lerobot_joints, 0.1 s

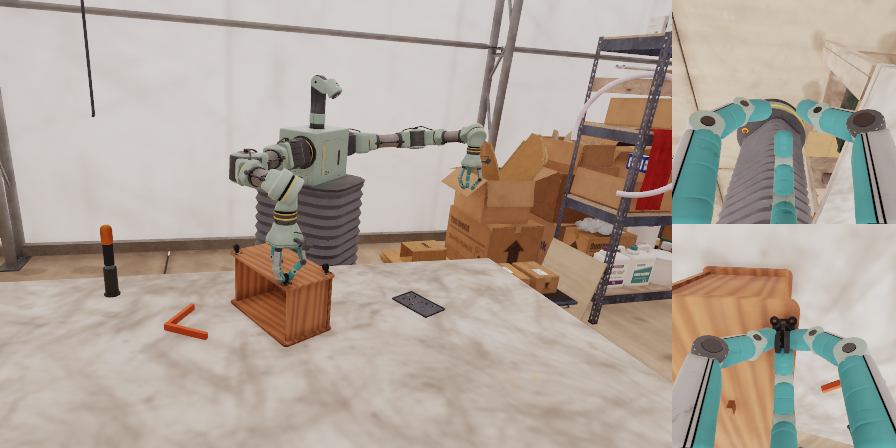R joints 106 81 -106 57 -124 111 -101, 374 -711 196, 0 1 -100, -75 -66 0, 8, tips 0 -14 145, 10 6 144, -9 5 144. L joints 95 54 -82 62 -138 127 -48, 557 485 254, 0 0 -100, 98 -19 0, 27, tips 0 21 146, 18 -11 146, -18 -11 146. Torso joints 347. Base. Camera 996 -1610 705, -45 84 -31, 87 49 6
{"right_j1.pos": 105.7, "right_j2.pos": 80.5, "right_j3.pos": -105.5, "right_j4.pos": 57.2, "right_j5.pos": -123.7, "right_j6.pos": 111.2, "right_j7.pos": -101.5, "right_grip.pos": 5, "right_thumb_x.pos": 0.0, "right_thumb_y.pos": -14.1, "right_thumb_z.pos": 144.9, "right_index_x.pos": 9.8, "right_index_y.pos": 5.7, "right_index_z.pos": 144.3, "right_middle_x.pos": -8.6, "right_middle_y.pos": 4.9, "right_middle_z.pos": 144.0, "left_j1.pos": 95.1, "left_j2.pos": 54.0, "left_j3.pos": -82.3, "left_j4.pos": 62.3, "left_j5.pos": -137.9, "left_j6.pos": 127.0, "left_j7.pos": -47.8, "left_grip.pos": 19, "left_thumb_x.pos": 0.0, "left_thumb_y.pos": 21.4, "left_thumb_z.pos": 146.4, "left_index_x.pos": 18.4, "left_index_y.pos": -10.8, "left_index_z.pos": 146.5, "left_middle_x.pos": -18.1, "left_middle_y.pos": -10.8, "left_middle_z.pos": 146.2, "t1.pos": 346.9, "forward.pos": 0.0, "left.pos": 0.0, "turn_left.pos": 0.0}

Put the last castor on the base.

{"right_j1.pos": 105.4, "right_j2.pos": 80.6, "right_j3.pos": -105.5, "right_j4.pos": 57.2, "right_j5.pos": -123.3, "right_j6.pos": 110.7, "right_j7.pos": -101.3, "right_grip.pos": 0, "right_thumb_x.pos": 0.0, "right_thumb_y.pos": -10.1, "right_thumb_z.pos": 143.8, "right_index_x.pos": 5.9, "right_index_y.pos": 3.0, "right_index_z.pos": 142.2, "right_middle_x.pos": -5.0, "right_middle_y.pos": 3.8, "right_middle_z.pos": 142.4, "left_j1.pos": 95.1, "left_j2.pos": 54.0, "left_j3.pos": -82.2, "left_j4.pos": 62.3, "left_j5.pos": -137.9, "left_j6.pos": 127.0, "left_j7.pos": -47.8, "left_grip.pos": 19, "left_thumb_x.pos": 0.0, "left_thumb_y.pos": 21.6, "left_thumb_z.pos": 146.5, "left_index_x.pos": 18.2, "left_index_y.pos": -10.8, "left_index_z.pos": 146.5, "left_middle_x.pos": -17.8, "left_middle_y.pos": -10.8, "left_middle_z.pos": 146.2, "t1.pos": 346.9, "forward.pos": 0.0, "left.pos": 0.1, "turn_left.pos": 0.0}
